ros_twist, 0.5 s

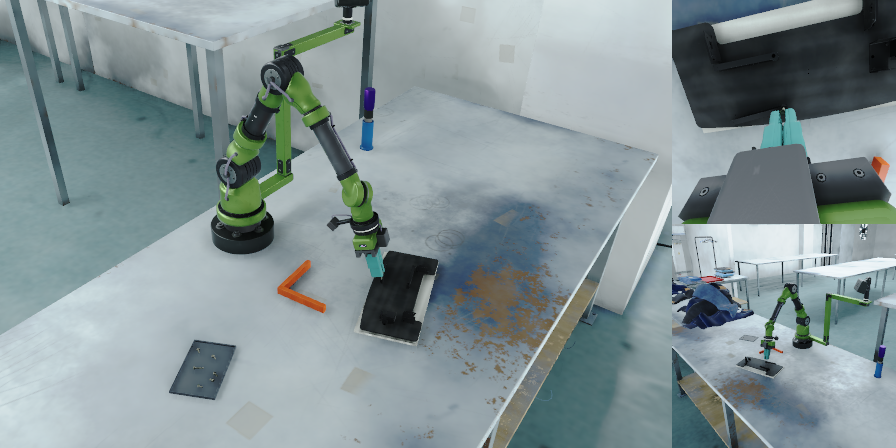R 404 42 51, 25 11 -96, 33 -94 -2, 6. Camera 996 -1009 1005, -47 68 -56, 81 58 3

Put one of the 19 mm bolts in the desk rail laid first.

twist: {linear: {x: 0.000, y: 0.000, z: -0.015}, angular: {x: 0.00, y: 0.00, z: 0.00}}
gripper: {position: 0.000}
